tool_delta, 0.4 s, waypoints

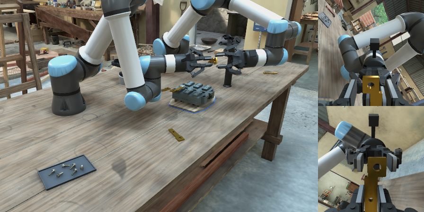R 210 304 1111, 98 -1 20, 10 86 -50, 17. L 265 291 1086, -97 0 -23, -12 -86 49, 40. Camera 520, 0 42 91, 100 -1 0

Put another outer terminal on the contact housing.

R500500500500500500490 L500500506501500500500
